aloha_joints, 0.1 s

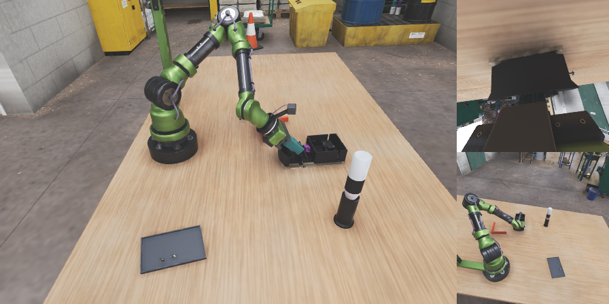R joints -45 58 -70 138 110 78 40, 418 -62 43, 72 7 -69, -11 99 0, 5. Camera 260 -793 579, -7 80 -60, 100 5 -5
[-0.782, 1.009, -1.216, 2.408, 1.928, 1.355, 0.696, 0.06]

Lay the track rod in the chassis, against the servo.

[-0.781, 1.013, -1.211, 2.405, 1.933, 1.355, 0.696, 0.00]
